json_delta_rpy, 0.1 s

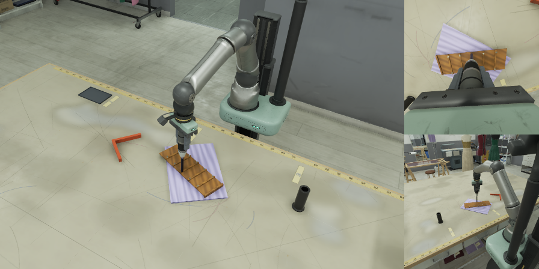R 610 -31 172, 0 0 -100, -38 -93 0, 36. Base. Camera 1444 443 1030, -69 -33 -65, -47 88 5

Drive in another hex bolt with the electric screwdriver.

{"arm": {"position": {"x": 0.0, "y": -0.2, "z": 1.3}, "grip": 0.00}}
